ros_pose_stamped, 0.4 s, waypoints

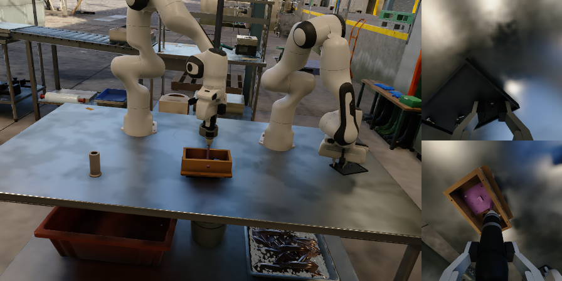R 382 19 975, 1 0 -100, -91 41 0, 34. L 250 621 777, -3 2 -100, -28 -96 -1, 16. Camera 1668 50 1460, -91 -2 -40, -6 99 9
right_pose: {position: {x: 0.3816, y: 0.0188, z: 0.9751}, orientation: {x: -0.542, y: 0.841, z: -0.001, w: 0.003}}
right_gripper: {position: 0.0338}
left_pose: {position: {x: 0.2497, y: 0.6205, z: 0.7770}, orientation: {x: -0.990, y: 0.143, z: 0.016, w: 0.008}}
left_gripper: {position: 0.0160}

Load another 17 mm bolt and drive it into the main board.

right_pose: {position: {x: 0.3809, y: 0.0182, z: 0.9696}, orientation: {x: -0.542, y: 0.841, z: 0.001, w: 0.004}}
right_gripper: {position: 0.0244}
